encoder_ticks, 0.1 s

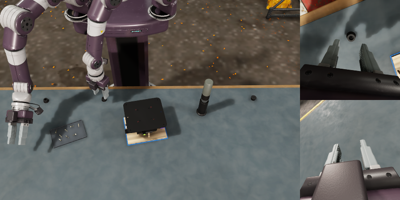R joints 29 61 23 81 -30 -48 28, 610 -405 116, 88 -7 -47, -23 -93 -29, 46. L joints -47 47 30 84 -1 19 18, 333 -104 58, 0 1 -100, 51 86 1, 46. Torso joints 755. Base. Camera 1145 117 1101, -59 1 -81, 2 100 -1
2382,2746,2308,2967,1708,1497,2362,46,1510,2585,2390,3003,2036,2261,2252,46,755,0,0,2048

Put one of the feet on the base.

2406,2730,2317,2965,1825,1561,2235,46,1510,2586,2390,3002,2036,2261,2252,46,755,0,0,2048
